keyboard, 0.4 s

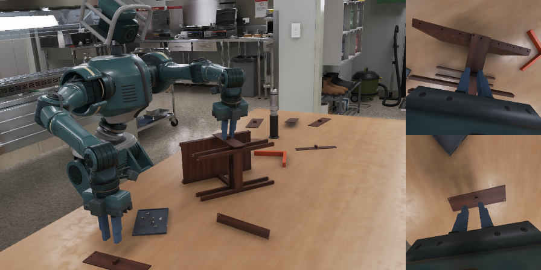R -251 522 891, 0 100 0, 90 0 -44, 24. L 64 415 1342, -10 97 23, 92 0 40, 17. Base. Camera 595, -2 29 96, 100 5 0

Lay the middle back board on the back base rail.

L> f8 x17
